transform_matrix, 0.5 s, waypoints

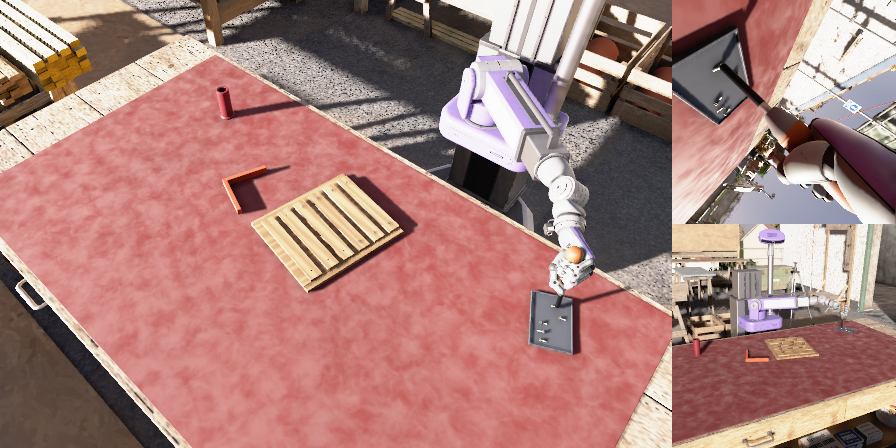R 639 469 147, 97 -13 -18, 11 99 -13, 0, tips 36 65 102, 19 31 74, 6 29 74, -8 26 69, -20 27 69. Base. Camera 1391 502 1092, -48 -41 -77, -64 77 0
matrix: -0.194 0.111 0.975 0.639 -0.103 0.986 -0.132 0.469 -0.975 -0.127 -0.180 0.147; gripper: 0.000; thumb: 0.036 0.065 0.102; index: 0.019 0.031 0.074; middle: 0.006 0.029 0.074; ring: -0.008 0.026 0.069; little: -0.020 0.027 0.069
base: 0.000 0.000 0.000

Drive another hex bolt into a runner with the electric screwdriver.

matrix: -0.203 0.190 0.961 0.635 -0.085 0.974 -0.210 0.445 -0.976 -0.124 -0.182 0.148; thumb: 0.034 0.070 0.099; index: 0.020 0.030 0.063; middle: 0.005 0.029 0.072; ring: -0.008 0.029 0.052; little: -0.017 0.027 0.053
